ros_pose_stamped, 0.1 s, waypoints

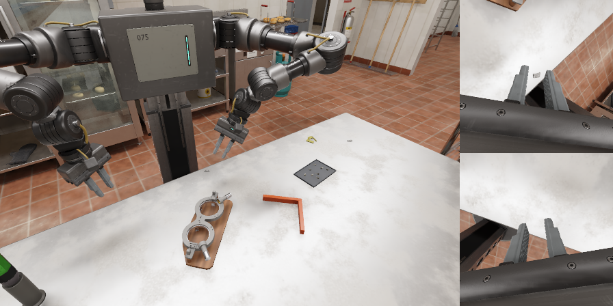R 425 -271 164, 0 16 -99, 65 -75 -13, 25. L 343 107 123, 2 -50 -87, -59 -70 39, 24. Base. Camera 1018 -119 642, -75 29 -59, 38 93 -2
right_pose: {position: {x: 0.4252, y: -0.2708, z: 0.1637}, orientation: {x: -0.935, y: -0.345, z: -0.027, w: 0.078}}
right_gripper: {position: 0.0248}
left_pose: {position: {x: 0.3428, y: 0.1067, z: 0.1233}, orientation: {x: 0.919, y: -0.298, z: 0.090, w: 0.243}}
left_gripper: {position: 0.0240}
base: {forward: 0.0000, left: 0.0000, turn_left: 0.000}

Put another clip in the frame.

right_pose: {position: {x: 0.4291, y: -0.2982, z: 0.1538}, orientation: {x: -0.938, y: -0.346, z: -0.003, w: 0.002}}
left_pose: {position: {x: 0.3206, y: 0.0912, z: 0.1045}, orientation: {x: 0.986, y: 0.038, z: 0.000, w: 0.160}}
base: {forward: -0.0002, left: 0.0000, turn_left: 0.000}
